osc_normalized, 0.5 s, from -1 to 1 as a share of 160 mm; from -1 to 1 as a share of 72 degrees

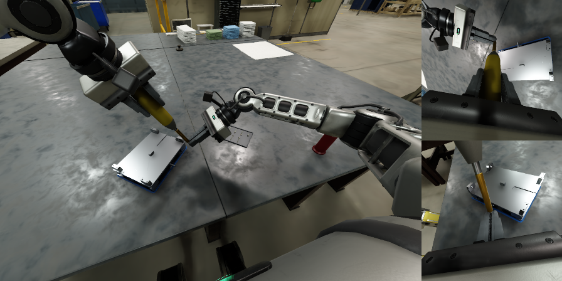R 445 -70 103, -1 82 -58, 100 0 -1, 2. L 444 14 258, 29 -36 -89, -18 89 -42, 34. Base. Head -18 47. Camera 116 -25 457, 65 -21 -73, -31 -95 0

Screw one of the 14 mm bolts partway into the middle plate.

[-0.002, 0.030, 0.058, 0.000, 0.000, 0.000, 0.91, 0.000, 0.000, 0.000, 0.000, 0.000, 0.000, 1.00, 0.000, 0.000, 0.000, 0.000, 0.000]
